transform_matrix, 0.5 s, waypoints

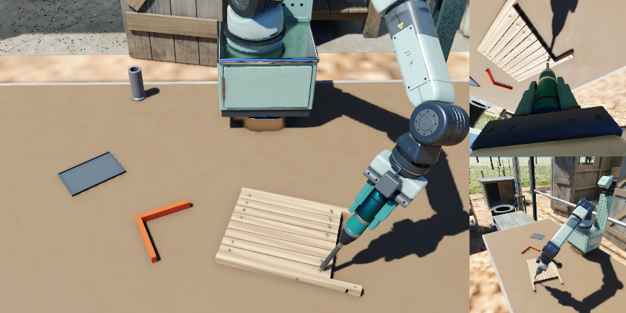R 566 161 183, 9 -42 -91, 66 70 -26, 37. Camera 1209 -91 915, -74 0 -67, 1 100 0
matrix: -0.742 0.664 0.087 0.566 0.579 0.701 -0.416 0.161 -0.337 -0.259 -0.905 0.183; gripper: 0.037

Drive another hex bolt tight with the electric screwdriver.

matrix: -0.757 0.653 0.024 0.566 0.646 0.754 -0.120 0.110 -0.096 -0.075 -0.993 0.206; gripper: 0.000
